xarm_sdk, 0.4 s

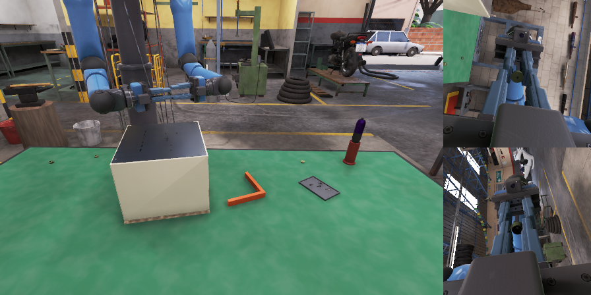R 432 -13 278, 0 100 0, 0 0 -100, 16. L 429 17 278, 0 -100 -1, 0 -1 100, 28. Base. Camera 1262 -284 492, -75 47 -46, 52 85 1
right.set_servo_cartesian([432.1, -13.4, 278.1, -89.7, 0.3, -0.1])
right.set_gripper_position(143)
left.set_servo_cartesian([429.4, 16.6, 278.2, 90.6, -0.3, 0.2])
left.set_gripper_position(249)
base.move(0.0, 0.0, 0.0)

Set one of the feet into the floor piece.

right.set_servo_cartesian([432.2, -13.5, 277.8, -89.7, 0.3, -0.1])
right.set_gripper_position(108)
left.set_servo_cartesian([429.8, 22.0, 278.0, 90.6, -0.4, 0.2])
base.move(0.0, 0.1, 0.0)
